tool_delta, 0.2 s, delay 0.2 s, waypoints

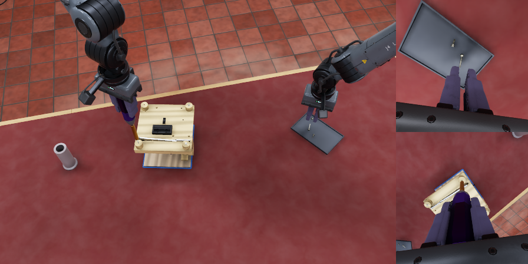R -210 767 576, 0 100 0, -89 1 46, 29. L 337 1016 714, 0 100 0, -94 0 35, 12. Base. Camera 1078, -3 84 55, 100 4 0

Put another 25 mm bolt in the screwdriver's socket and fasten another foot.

R500500499500500499490 L500500500499500501500
